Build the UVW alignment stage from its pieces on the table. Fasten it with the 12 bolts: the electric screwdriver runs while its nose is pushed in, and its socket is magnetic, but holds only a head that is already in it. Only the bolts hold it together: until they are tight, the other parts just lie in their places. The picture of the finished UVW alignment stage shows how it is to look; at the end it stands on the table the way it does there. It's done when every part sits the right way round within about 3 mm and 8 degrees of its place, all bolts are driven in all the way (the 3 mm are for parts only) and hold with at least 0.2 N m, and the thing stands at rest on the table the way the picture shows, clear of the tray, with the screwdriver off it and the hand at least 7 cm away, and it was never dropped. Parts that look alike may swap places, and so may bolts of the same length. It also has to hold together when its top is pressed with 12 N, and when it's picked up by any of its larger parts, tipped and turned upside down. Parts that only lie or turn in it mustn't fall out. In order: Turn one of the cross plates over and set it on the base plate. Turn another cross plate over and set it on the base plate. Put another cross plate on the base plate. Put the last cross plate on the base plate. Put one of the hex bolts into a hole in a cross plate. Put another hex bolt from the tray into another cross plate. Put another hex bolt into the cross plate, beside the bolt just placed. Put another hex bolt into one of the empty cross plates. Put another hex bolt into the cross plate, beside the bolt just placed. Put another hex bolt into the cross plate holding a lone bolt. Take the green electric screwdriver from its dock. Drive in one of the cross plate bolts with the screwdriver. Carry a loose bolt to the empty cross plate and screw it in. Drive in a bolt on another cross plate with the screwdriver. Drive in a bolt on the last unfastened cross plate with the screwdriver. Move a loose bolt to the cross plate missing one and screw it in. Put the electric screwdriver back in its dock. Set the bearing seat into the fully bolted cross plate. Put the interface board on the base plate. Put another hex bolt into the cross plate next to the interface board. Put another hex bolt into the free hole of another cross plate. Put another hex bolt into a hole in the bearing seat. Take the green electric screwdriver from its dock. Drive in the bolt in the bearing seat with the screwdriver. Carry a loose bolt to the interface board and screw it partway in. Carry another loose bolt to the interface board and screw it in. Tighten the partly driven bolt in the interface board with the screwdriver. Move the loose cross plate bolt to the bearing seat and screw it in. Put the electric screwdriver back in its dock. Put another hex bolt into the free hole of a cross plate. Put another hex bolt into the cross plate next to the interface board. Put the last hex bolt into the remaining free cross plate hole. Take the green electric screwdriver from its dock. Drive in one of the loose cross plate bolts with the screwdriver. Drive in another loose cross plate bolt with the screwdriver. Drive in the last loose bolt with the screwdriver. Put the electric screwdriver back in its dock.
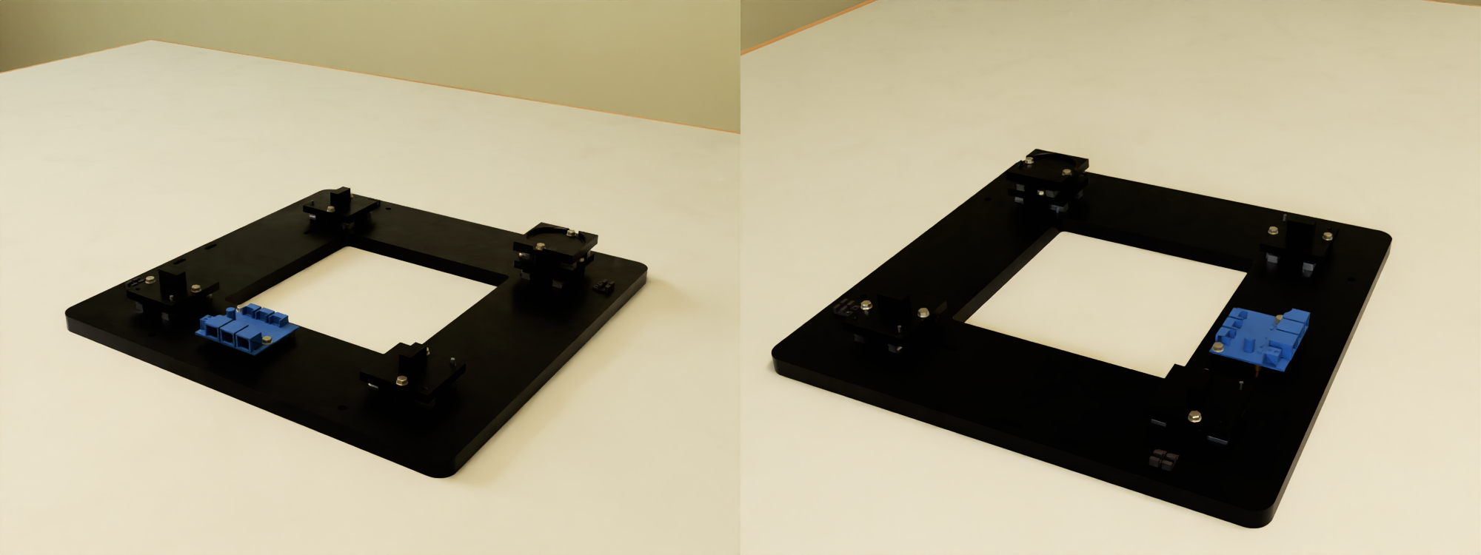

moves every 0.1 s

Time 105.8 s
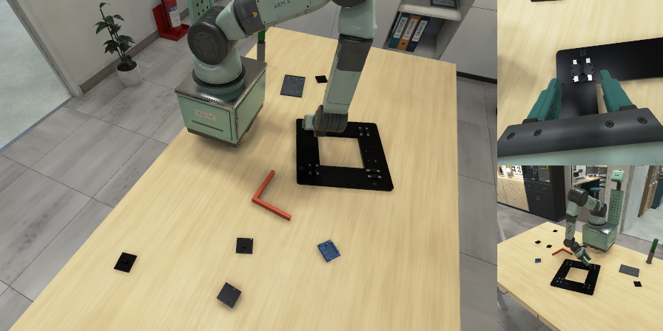C552 R557668425501576565600499498060e552545405

R490487449487489500500
R489491449487488500500
R487494448487488499500
R486495448487488498500
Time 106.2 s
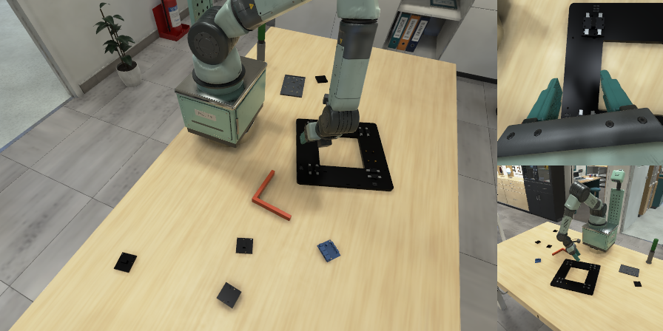C552 R552664404493587550599500515060e548539407

R484496446487488498500
R483497446487489498500
R483498447488489497500e494497491
R482498448488489496500
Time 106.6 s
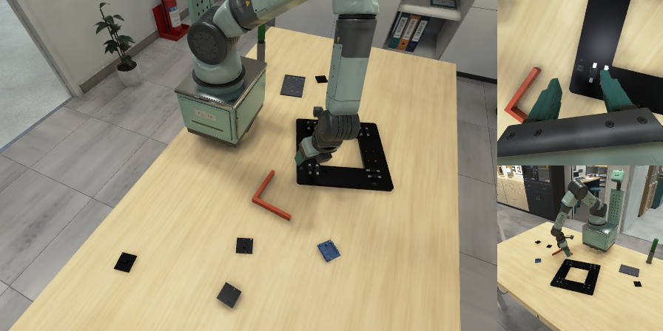C552 R544662381490594532595500531060e545536403

R480499449488489496500
R478499450489489495500
R478500450489490495500
R479502451489490495500
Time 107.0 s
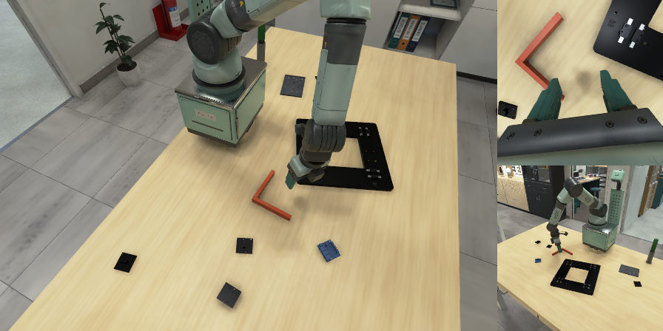C552 R534662360493599514589500546060e539534395

R479502450489490495500e481499473
R478502452490490494500
R476502452490490493500
R474502452491490493500
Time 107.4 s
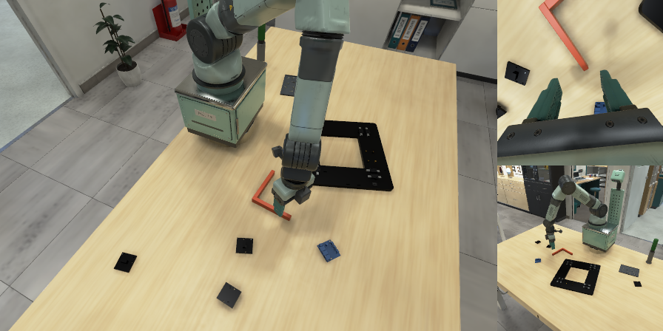C552 R524663339501600500581500559060e528533381

R472502452491490493500
R472502454491490493500
R470502455491490492500e443503466
R469503456491490492500
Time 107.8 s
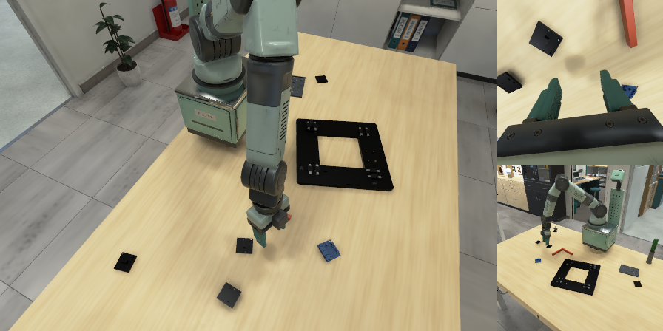C552 R511664320512598488571500570060e506534366

R468504458492490492500
R467505459493490491500
R467506459493490491500
R467508461493490491500
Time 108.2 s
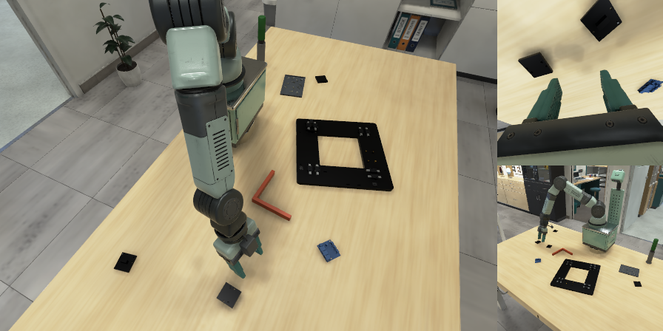C552 R497667303526594480560500580060e479540356

R469510464494491491500
R470514467495492492500
R478516475496494494500
R487515485497497496500
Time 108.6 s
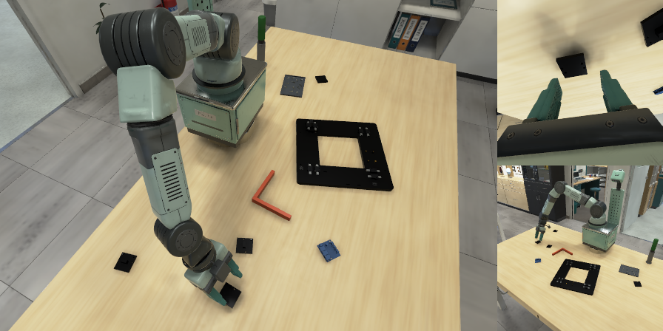C552 R486673291538590477551500586060e460552351

R495510494e493512496
R499505498
hold
hold
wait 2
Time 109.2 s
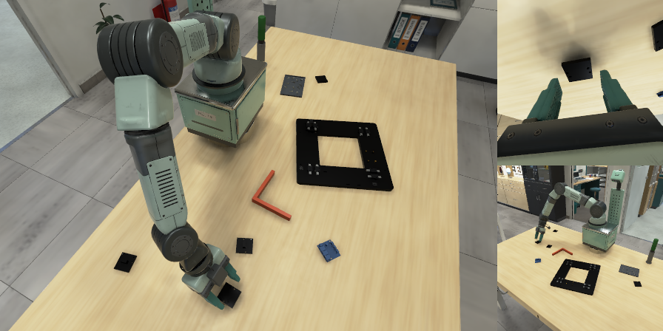C552 R486674290539589477551500586060e458555350

hold
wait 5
R500503500498500495500
R501507499493499486500
R501509498490499482500
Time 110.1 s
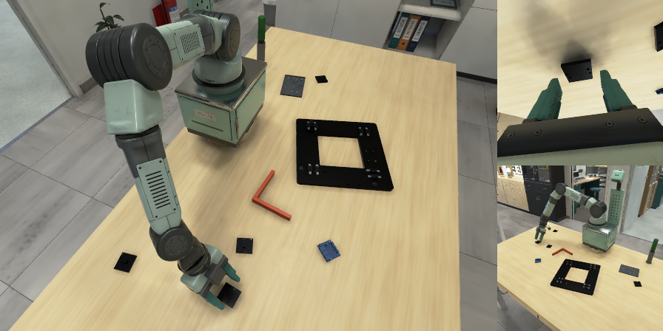C552 R486676290547584473551499586060e448560351

R501507498489500482500
R501505498492500486500
R499505499
R500505500
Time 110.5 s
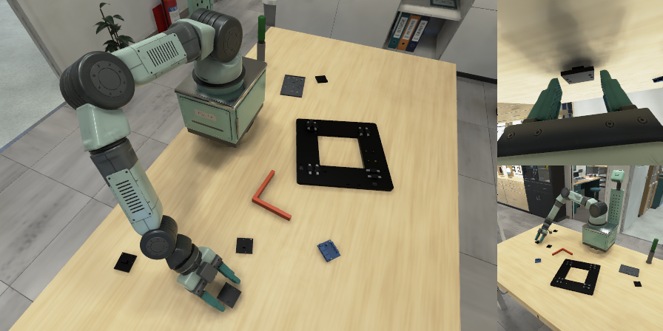C552 R486679289561571465550500586060e430573356

R501504500
R500502500499501500476
R500501500
R500501500500500500500
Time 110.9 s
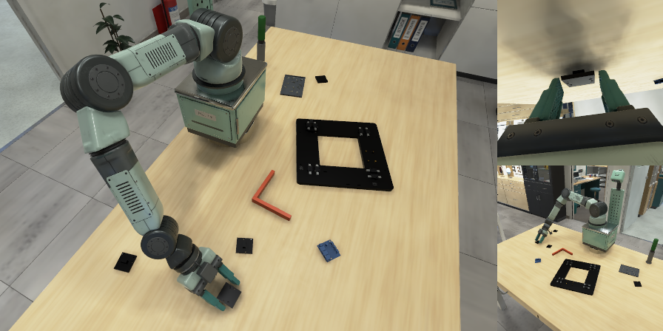C552 R486680289561570464551500586049e428575357

hold
hold
hold
R500500500500500500491
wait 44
R500498500501500501500
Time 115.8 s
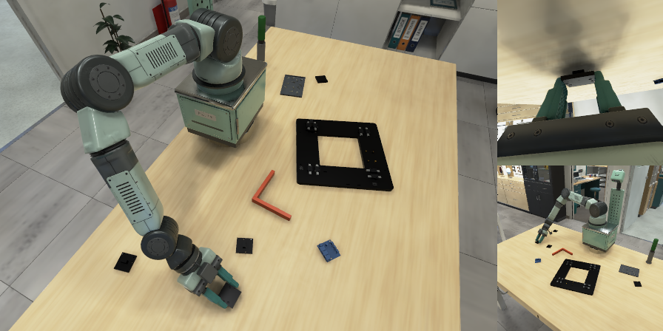C552 R486680289561571464551500586043e429575356

R501493500502499502500
R502491501504498507500
R502492503507496514500
R502494504510495519500
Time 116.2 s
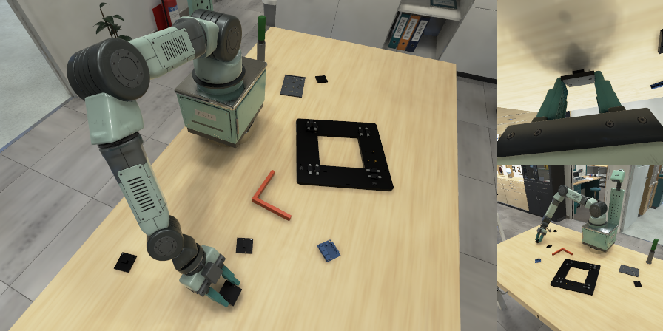C552 R487677290552581472547500588043e440565353

R501494504511495522500
R502495503511494523500
R502496503510494523500
R502498503509494524500
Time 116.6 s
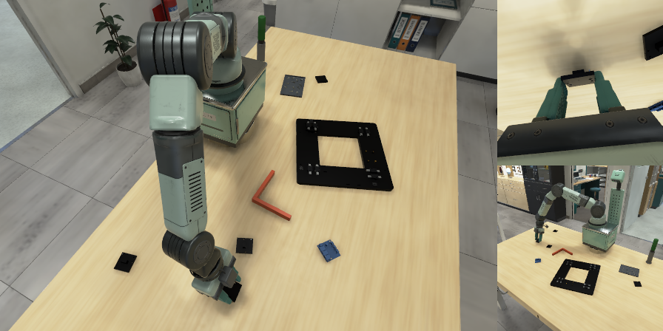C552 R488675291525596490540500592043e472555348

R502498503509495524500
R502499504509495524500
R502500504508495524500
R502501504508494524500
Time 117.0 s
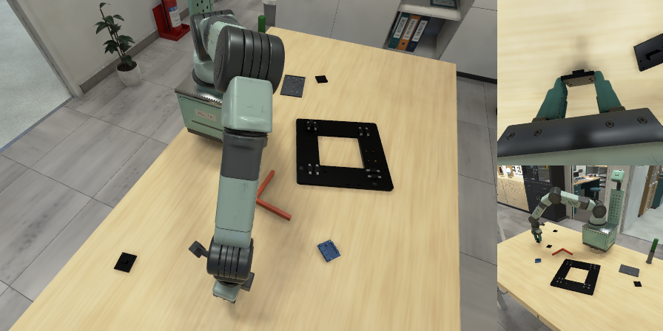C552 R488674293491600503533500595043e499559350

R502501504507494525500e552530509
R501501504507494525500
R501501504506494524500
R501502504505495523500
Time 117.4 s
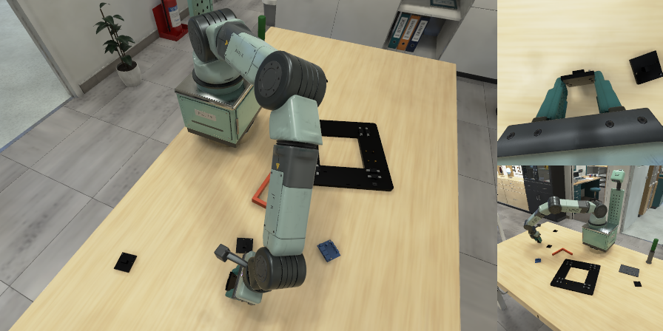C552 R489675294456589511524500597043e518572353

R501502504504495522500
R501503503504496519500
R501504502503497515500
R501505502502498510500
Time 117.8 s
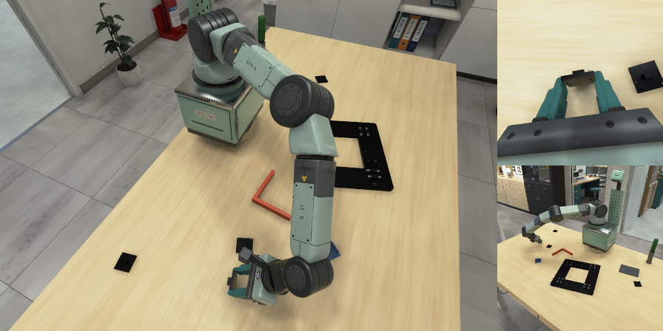C552 R490676295435575512519500598043e526586356

R501507502501498506500
R499506501
hold
hold
hold
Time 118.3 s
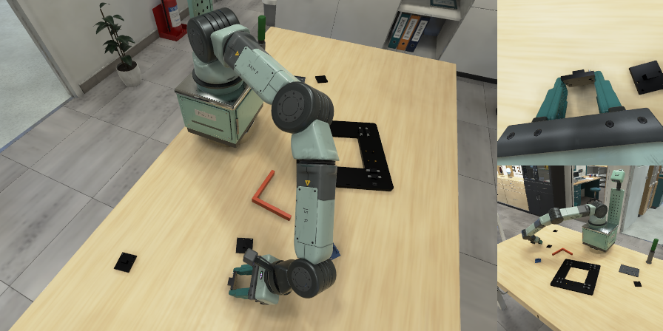C552 R490678296432572512518500598043e527590357

hold
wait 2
R500501499
hold
hold
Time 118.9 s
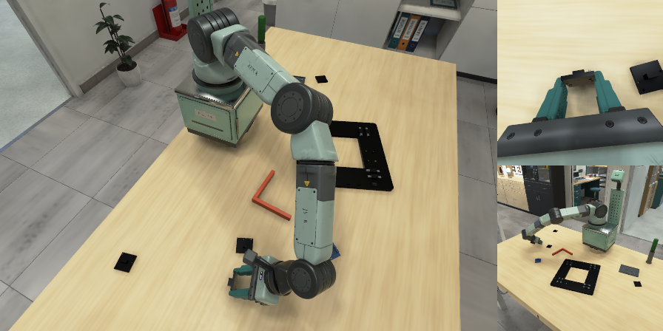C552 R490678296432572512518500598043e527591357

R500501500
hold
R499502500
hold
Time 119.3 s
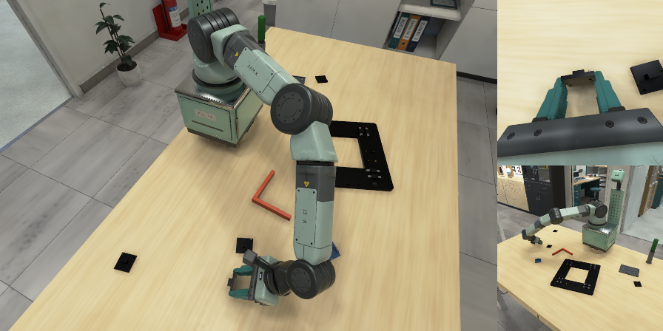C552 R489679296432572512518500598043e527591357

R500501501
R500501501
hold
R500500500
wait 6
R500500500500500500516
hold
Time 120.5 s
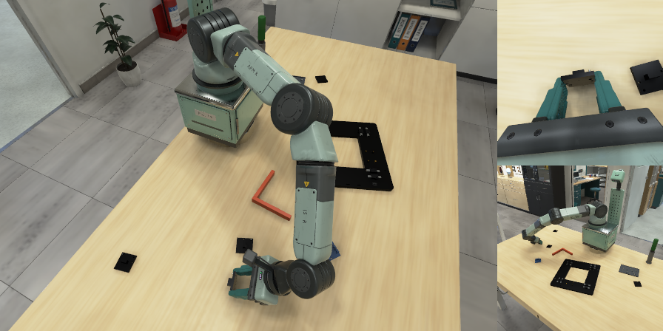C552 R489679296432572512518500598043e527591357

hold
hold
hold
R500499500500500497500
